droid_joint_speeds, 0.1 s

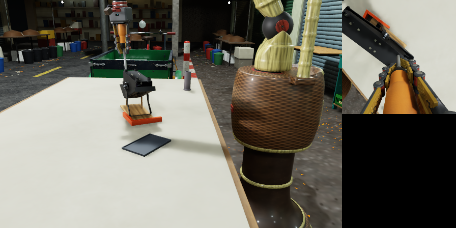R joints -1 29 17 72 0 66 116, 707 11 273, -6 -1 -100, 91 -42 -5, 25. Torso joints 215. Base. Camera 454 1289 400, 3 -95 -31, -100 -3 1

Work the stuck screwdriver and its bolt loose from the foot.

[0.00, 0.00, 0.00, 0.00, 0.00, 0.00, 0.00, 0.95, 0.000, 0.000, 0.000, 0.00]
